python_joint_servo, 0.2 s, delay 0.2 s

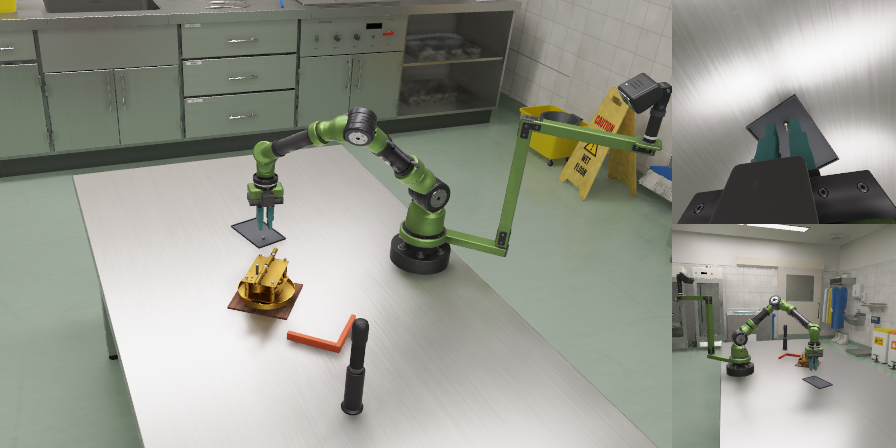R joints 40 43 -48 96 -122 -69 61, 129 -428 64, 2 1 -100, 59 -80 0, 16. Camera 1715 333 1079, -82 -28 -50, -36 93 7
arm.servo_j([0.689, 0.759, -0.846, 1.683, -2.134, -1.205, 1.061])
arm.gripper.move(0.016)

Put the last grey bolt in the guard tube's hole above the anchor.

arm.servo_j([0.691, 0.809, -0.836, 1.688, -2.124, -1.144, 1.024])
arm.gripper.move(0.013)
